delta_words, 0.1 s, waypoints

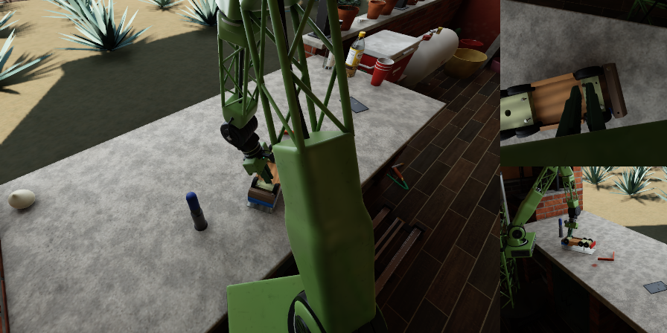R 74 633 496, 44 88 -17, -36 0 -93, 10. Base. Head -8 48. Camera 739, 0 74 67, 100 0 0

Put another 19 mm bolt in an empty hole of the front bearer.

R up 22 tipaway 0 B500500500 E505500
